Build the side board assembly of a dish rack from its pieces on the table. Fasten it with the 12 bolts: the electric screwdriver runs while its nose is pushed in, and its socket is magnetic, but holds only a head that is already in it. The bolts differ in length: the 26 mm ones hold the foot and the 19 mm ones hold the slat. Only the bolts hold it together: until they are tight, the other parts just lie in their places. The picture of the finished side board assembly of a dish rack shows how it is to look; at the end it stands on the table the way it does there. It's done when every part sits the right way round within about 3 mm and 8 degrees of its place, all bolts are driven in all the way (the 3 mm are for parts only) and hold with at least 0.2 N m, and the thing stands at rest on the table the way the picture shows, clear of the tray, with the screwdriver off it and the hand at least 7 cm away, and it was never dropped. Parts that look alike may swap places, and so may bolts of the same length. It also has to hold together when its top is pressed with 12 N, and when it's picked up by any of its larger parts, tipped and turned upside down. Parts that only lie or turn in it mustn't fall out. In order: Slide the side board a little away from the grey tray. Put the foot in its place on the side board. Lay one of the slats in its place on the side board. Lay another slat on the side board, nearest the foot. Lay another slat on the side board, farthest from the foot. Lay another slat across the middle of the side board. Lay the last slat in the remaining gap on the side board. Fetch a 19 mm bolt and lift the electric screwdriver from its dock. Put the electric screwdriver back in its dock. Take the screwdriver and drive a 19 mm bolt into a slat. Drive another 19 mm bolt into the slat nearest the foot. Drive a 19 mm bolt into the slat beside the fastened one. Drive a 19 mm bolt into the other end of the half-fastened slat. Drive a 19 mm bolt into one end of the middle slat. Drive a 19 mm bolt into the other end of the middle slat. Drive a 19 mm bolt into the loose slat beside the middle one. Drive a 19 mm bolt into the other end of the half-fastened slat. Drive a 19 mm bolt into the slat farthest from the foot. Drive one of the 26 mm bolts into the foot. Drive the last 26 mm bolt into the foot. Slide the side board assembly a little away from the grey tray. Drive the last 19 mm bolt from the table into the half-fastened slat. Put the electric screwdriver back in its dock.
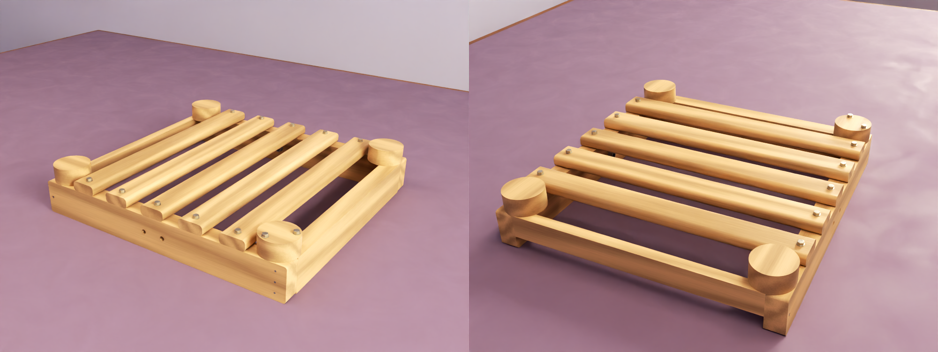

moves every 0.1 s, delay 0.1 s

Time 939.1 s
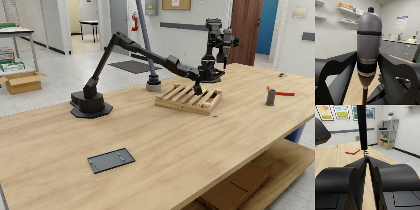C523 R582581540596512525525499403002 L583543538493491401400501507035

hold
hold
hold
hold
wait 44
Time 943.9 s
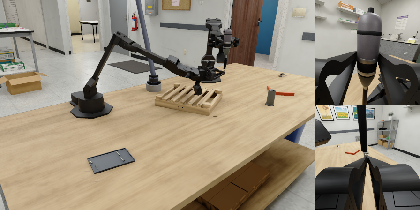C523 R583581540596512525525499403002 L583543538493491401400501507035

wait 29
R500488501 L501486502
R500484501500500497500 L501488501497500499500
R499482502 L501491500
R499481502500500496500 L501494499498500499500
L501494499498499499500
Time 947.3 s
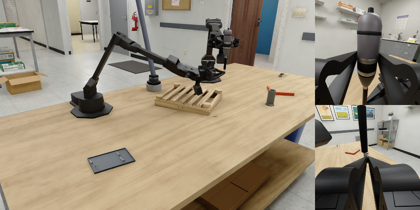C523 R583581540596512525525499403002 L583544537492492401400502507035

L501493499497499498500
hold
R499482502 L501493499497500501500
L501493499498500503500
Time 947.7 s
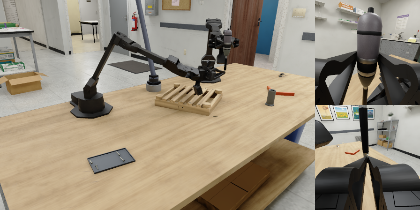C523 R583581540596512525525499403002 L583544537493491401400503507035

L501493499498500501500
L501493499497500499500
L501493499497500501500
R499478502 L501493499498500502500
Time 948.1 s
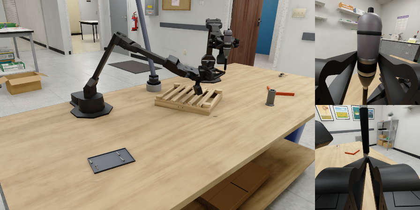C523 R583581540596512525525499403002 L583544537493490401400502507035

R497469502500499494500 L501492500498500501500
R497461503500499493500 L501492500498500500500
R496459503 L500492500498500499500
hold
hold
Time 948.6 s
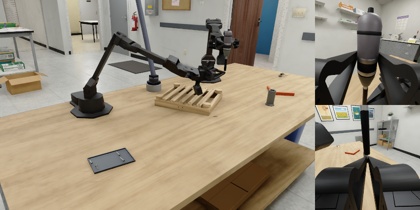C523 R583581540596512525525500403002 L583545537493490401400502507035

hold
R497458503
hold
hold
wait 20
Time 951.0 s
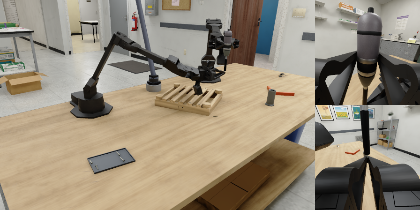C523 R583581540596512525525500403002 L583545537493490401400502507035

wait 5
R497459503500499492515
R497459503500499492510
L501491501
hold
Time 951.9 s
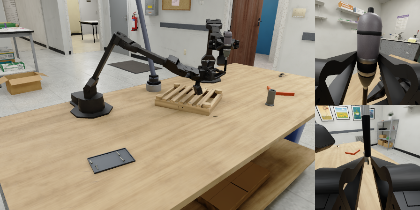C523 R583581540596512525525500403012 L583546536493491401400502507035

R496459502499500492496
R493457501 L501485503497500500500
R489454499499500492506 L501483503496500501500
R479454496498500492500 L500483503
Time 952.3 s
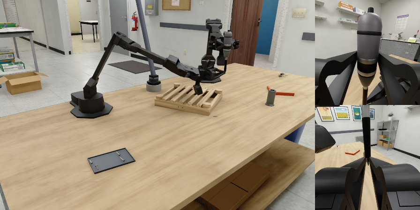C523 R582580540596512525525499403011 L583546536493491401400502507035

R468454492497500492500 L497485504
R459456485491498491500 L487489505496502500500
R454463478485497492500 L474496507496505500500
R453470470475495492500 L457504509496508501500
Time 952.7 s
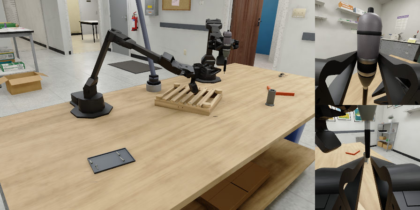C523 R573576537596511526527491404012 L581546537492490401400502508035

R454473464468493493500 L444511511496511501500
R453476458462491494504 L435517513496512501500
R453480454459491495500 L431519515496513501500
R452485450457491497500 L430519516496513501500
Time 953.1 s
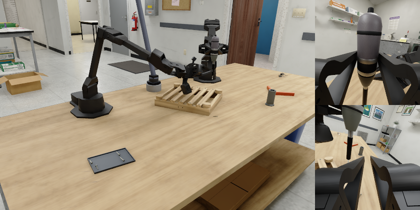C523 R560576524594519529534458416016 L563554539481489403402502519035

R453490446457491498500 L430519517497514502500
R454494444458490501500 L429520517497514502500
R455500443460490503500 L429520517497514502500
R456508444464491506500 L430518517496513502500
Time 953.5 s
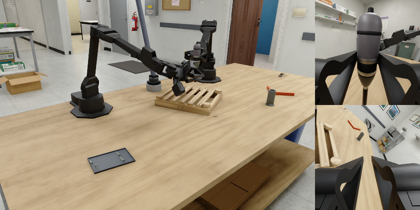C523 R547580507589536528545429446016 L542563543467488406405501533035

R458514446468491507503 L434517518496512502500
R458516446471491509500 L444516516496510503500
R456517445472490510495 L456515513496508503500
R455520443473490512500 L472513509
